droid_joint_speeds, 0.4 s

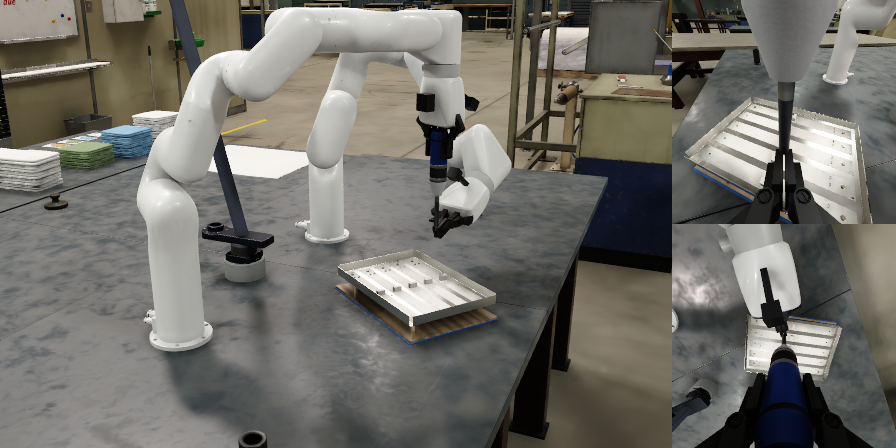R joints 51 23 -4 68 2 89 -16, 453 101 1101, 0 0 -100, 88 -47 0, 38. L joints -25 20 26 126 59 74 -140, 458 126 908, -23 -90 -38, -97 24 2, 2. Camera 911 -1338 1432, -42 85 -32, 90 44 -1

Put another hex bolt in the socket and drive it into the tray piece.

[0.03, 0.02, -0.04, -0.02, 0.00, 0.02, 0.30, 0.99, 0.00, 0.00, 0.00, 0.00, 0.00, 0.00, 0.00, 1.00]
